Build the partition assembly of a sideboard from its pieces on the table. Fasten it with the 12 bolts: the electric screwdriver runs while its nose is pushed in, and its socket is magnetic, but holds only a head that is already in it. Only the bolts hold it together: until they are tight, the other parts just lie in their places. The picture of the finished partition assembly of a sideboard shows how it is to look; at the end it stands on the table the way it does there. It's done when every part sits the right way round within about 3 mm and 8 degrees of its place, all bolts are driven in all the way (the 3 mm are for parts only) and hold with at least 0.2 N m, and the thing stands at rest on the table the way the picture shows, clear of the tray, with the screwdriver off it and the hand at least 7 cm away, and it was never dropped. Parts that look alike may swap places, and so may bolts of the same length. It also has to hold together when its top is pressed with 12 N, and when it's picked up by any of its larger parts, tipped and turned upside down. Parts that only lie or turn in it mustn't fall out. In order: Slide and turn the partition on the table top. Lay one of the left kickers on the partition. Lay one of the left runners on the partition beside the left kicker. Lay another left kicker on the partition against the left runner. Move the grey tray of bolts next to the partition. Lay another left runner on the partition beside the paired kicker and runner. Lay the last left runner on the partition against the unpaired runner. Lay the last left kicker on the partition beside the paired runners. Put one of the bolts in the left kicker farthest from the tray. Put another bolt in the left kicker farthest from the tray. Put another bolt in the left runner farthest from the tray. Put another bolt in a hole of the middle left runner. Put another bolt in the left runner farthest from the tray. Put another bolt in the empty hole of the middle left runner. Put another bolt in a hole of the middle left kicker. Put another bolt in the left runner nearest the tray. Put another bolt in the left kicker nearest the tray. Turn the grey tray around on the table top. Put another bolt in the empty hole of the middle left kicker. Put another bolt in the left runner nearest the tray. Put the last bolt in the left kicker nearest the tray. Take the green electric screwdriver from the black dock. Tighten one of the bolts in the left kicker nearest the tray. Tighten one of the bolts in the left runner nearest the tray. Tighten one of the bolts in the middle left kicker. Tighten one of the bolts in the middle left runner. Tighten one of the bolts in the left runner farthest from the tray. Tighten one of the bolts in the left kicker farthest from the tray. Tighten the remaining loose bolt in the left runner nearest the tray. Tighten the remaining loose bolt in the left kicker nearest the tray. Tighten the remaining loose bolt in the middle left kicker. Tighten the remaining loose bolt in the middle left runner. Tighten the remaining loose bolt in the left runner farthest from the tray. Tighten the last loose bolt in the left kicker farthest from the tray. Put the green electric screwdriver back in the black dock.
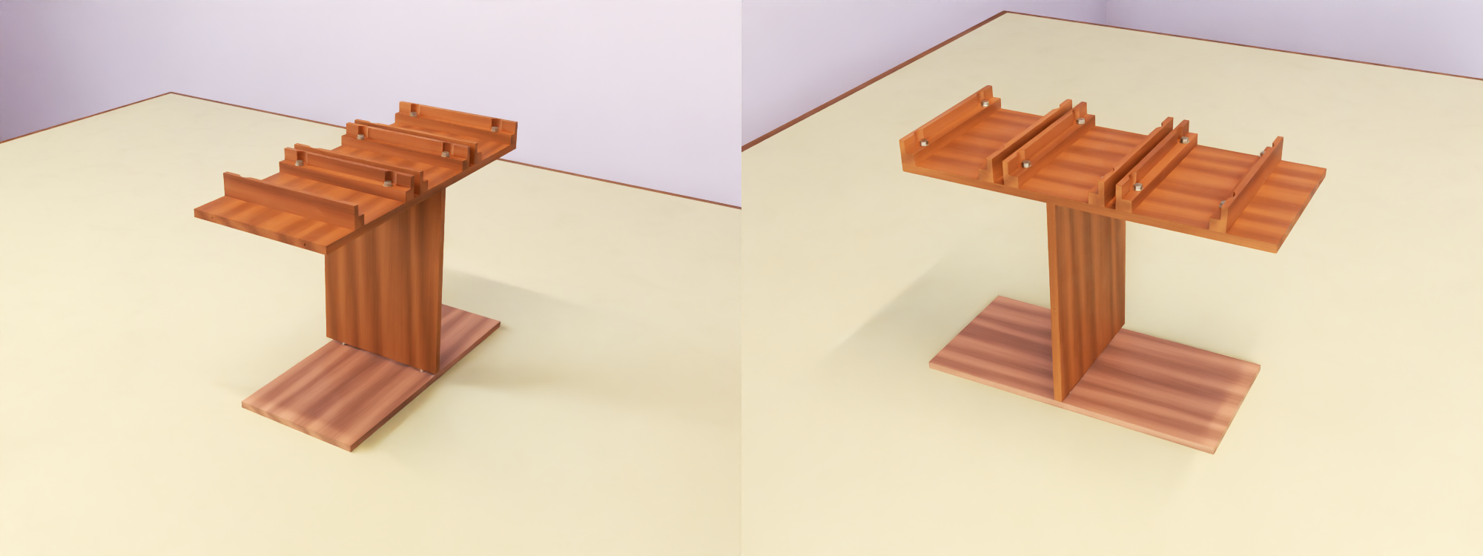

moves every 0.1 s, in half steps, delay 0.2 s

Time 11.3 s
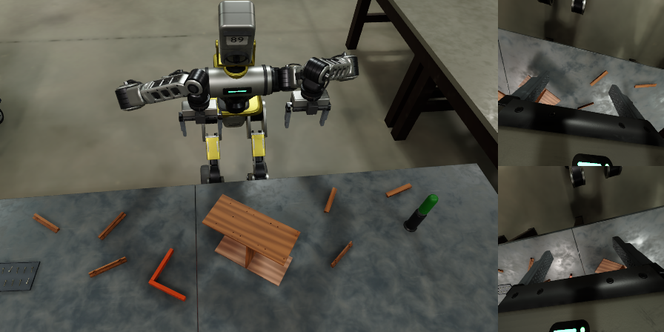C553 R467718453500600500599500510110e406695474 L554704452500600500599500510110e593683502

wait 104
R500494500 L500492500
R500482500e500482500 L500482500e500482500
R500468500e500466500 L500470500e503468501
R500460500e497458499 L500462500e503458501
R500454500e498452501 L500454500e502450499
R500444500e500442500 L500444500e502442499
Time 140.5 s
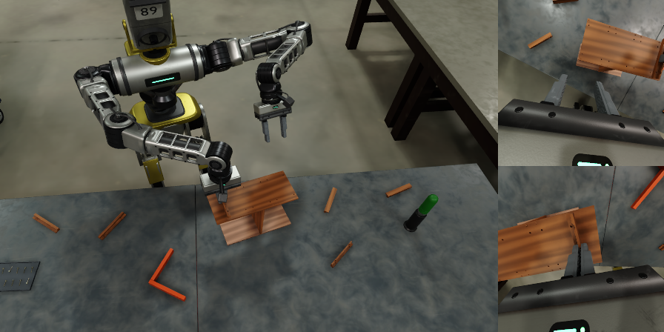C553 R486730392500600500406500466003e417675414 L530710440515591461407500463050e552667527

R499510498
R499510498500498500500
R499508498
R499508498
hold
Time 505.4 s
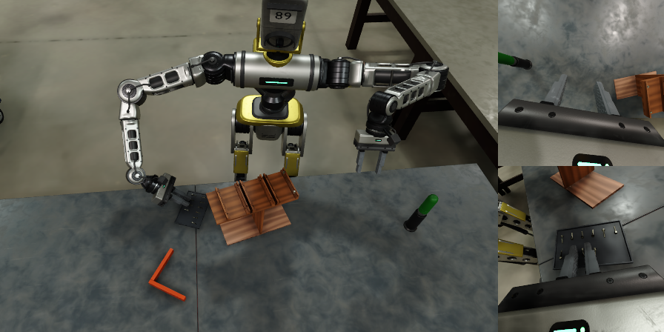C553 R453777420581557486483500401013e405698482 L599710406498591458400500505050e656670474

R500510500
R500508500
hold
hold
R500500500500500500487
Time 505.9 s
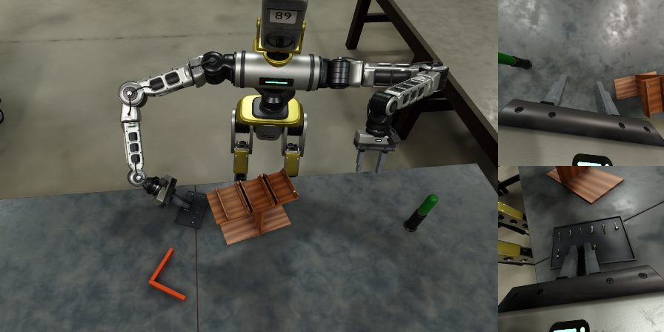C553 R453780420581557485482500402013e406700481 L599710406498591458400500505050e656670474

hold
hold
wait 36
R500490500
R502478499
R507458497498500505500
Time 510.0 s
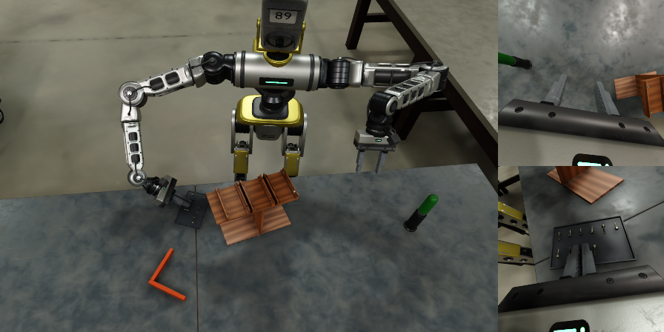C553 R453780420581557485482500402006e406700481 L599710406498591458400500505050e656670474

R514438493497498512500
R522422490495496522500
R525414488493496528500
R529408491490494531500
R534406493491494533500
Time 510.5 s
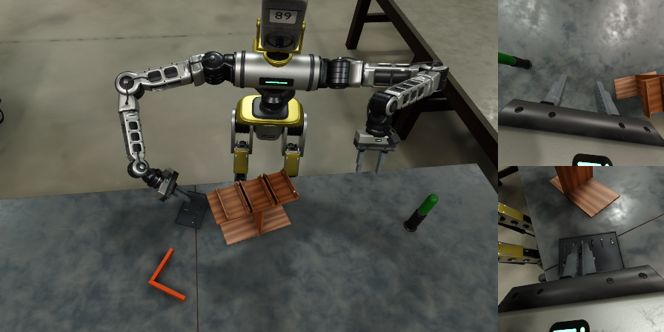C553 R456767419575565485484496401006e403693487 L599710406498591458400500505050e656670474

R537406494492494535500e499470498
R536408496495494536500
R536410492495492536500
R535414486495492536500e514466445
R540420481496492535500 Le500506500
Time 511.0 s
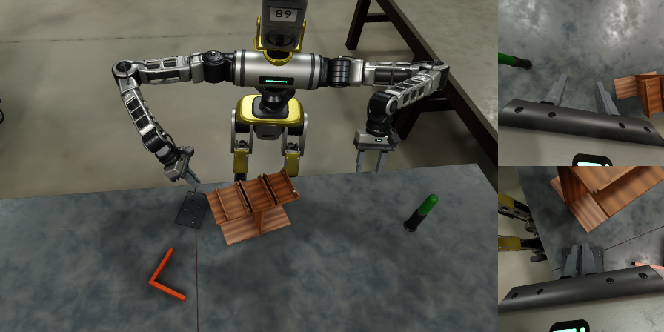C553 R465741417552584482493484402006e403684489 L599710406498591458400500505050e656669474

R548432480496492535500e537446419
R561454480498492534500
R572472480498492534500
R586490480500492533500
R594498478498490534500
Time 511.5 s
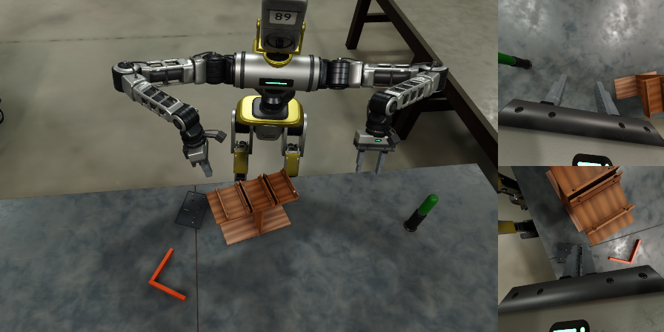C553 R477721412523596482506480402006e411672470 L599710406498591458400500505050e656670474

R596504479501490535500
R596506479501490535500
R594506478503490534500
R593504477503490534500e649478446
R592506475505490535500
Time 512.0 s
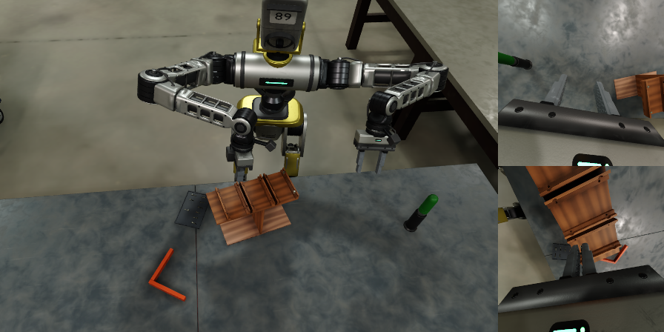C553 R502721406491598483521485403006e440660443 L599710406498591458400500505050e656670474

R590506476504490533500
R578514479505490529500
R563520484504492522500
R539528489502496514500
R517532494500498509500
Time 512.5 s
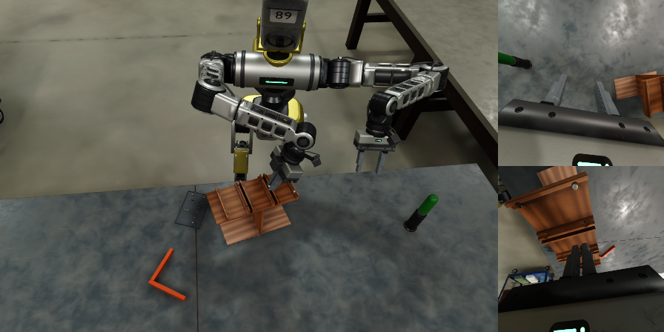C553 R526723399462592486532499405006e480660433 L599710406498591458400500505050e656670474

R505528496499498503500
R502520499
R500510500
hold
hold
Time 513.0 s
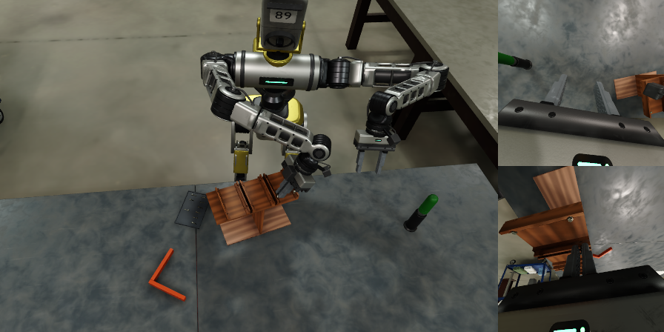C553 R532730398456589486534502406006e491666433 L599710406498591458400500505050e656670474

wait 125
R500502500
R501504502
R501506502
R500506500
R500506500500502500500
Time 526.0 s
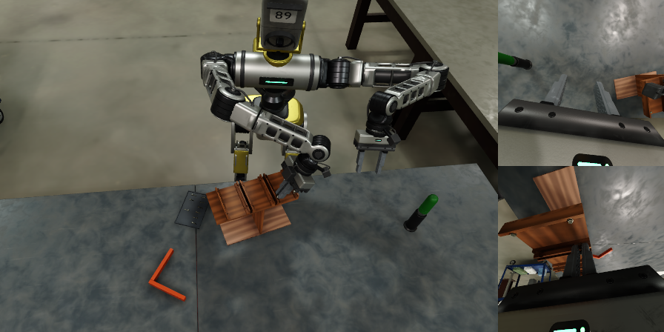C553 R532730398456589486534502406006e491666433 L599710406498591458400500505050e656670474

R500506500
hold
R500504500
hold
hold
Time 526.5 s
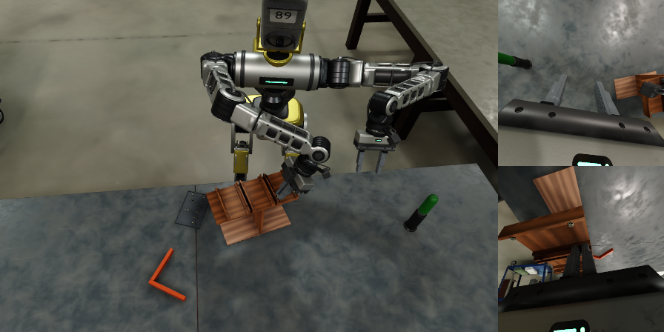C553 R532732398456589486533502406006e491667433 L599710406498591458400500505050e656670474

hold
hold
hold
hold
hold
R500502500
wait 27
R499500498500500500515
R499500498500500500507
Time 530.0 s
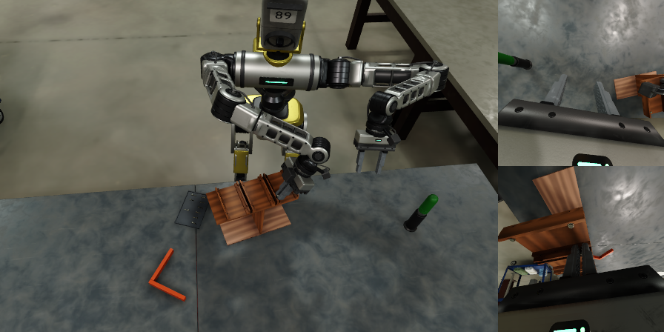C553 R532732398456589486533502406006e491667433 L599710406498591458400500505050e656670474

R500500500
hold
hold
R500498500
R500494500
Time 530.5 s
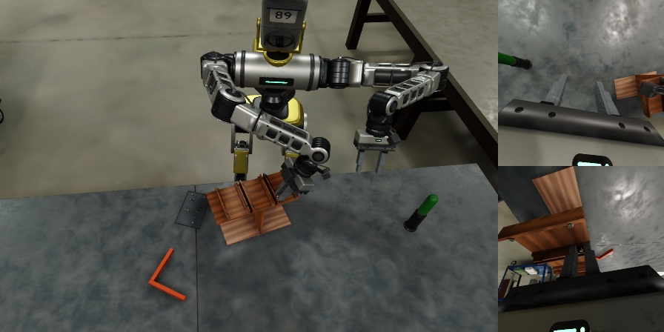C553 R532732398456589486533502406013e491667433 L599710406498591458400500505050e656670474

R498484501
R496470502
R486462504499502494500
R471462509497504488500
R447472514495506480500
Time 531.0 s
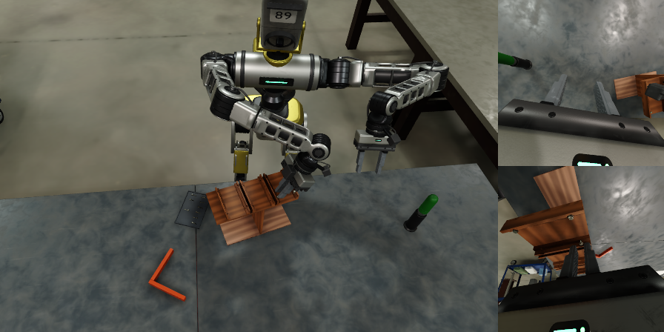C553 R531728398456589486533502406013e490665433 L599710406498591458400500505050e656670474

R430482520494508472500
R418492523492510468500
R414498529493510466513
R412500534494510463500e349504551
R410498535496512462500
